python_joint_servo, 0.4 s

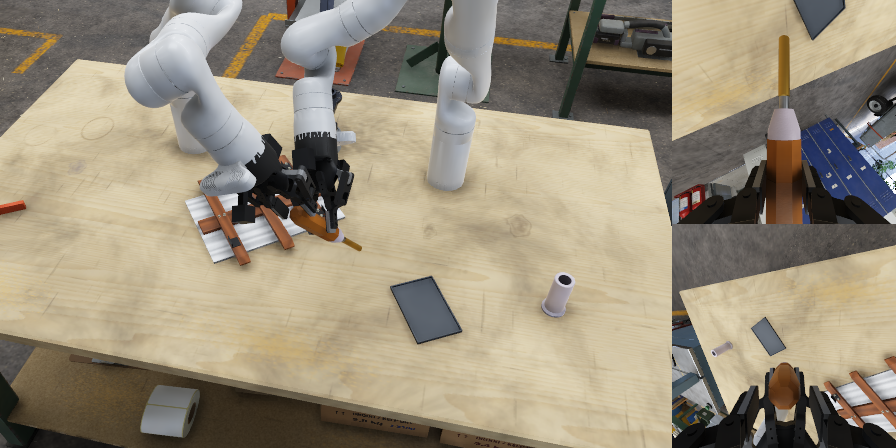R joints 40 53 51 37 -69 106 -23, 561 87 323, -21 45 -87, -12 -89 -43, 50. L joints 8 34 -61 114 86 78 88, 519 123 258, 73 23 -64, 10 89 44, 30. Camera 1254 307 1014, -69 -15 -71, -21 98 0
right.servo_j([0.696, 0.919, 0.882, 0.640, -1.197, 1.845, -0.402])
right.gripper.move(0.050)
left.servo_j([0.132, 0.595, -1.068, 1.988, 1.499, 1.362, 1.534])
left.gripper.move(0.030)

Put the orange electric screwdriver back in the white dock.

right.servo_j([0.528, 0.939, 0.814, 0.327, -1.251, 1.989, -0.572])
left.servo_j([0.131, 0.590, -1.070, 1.990, 1.496, 1.363, 1.535])
left.gripper.move(0.000)
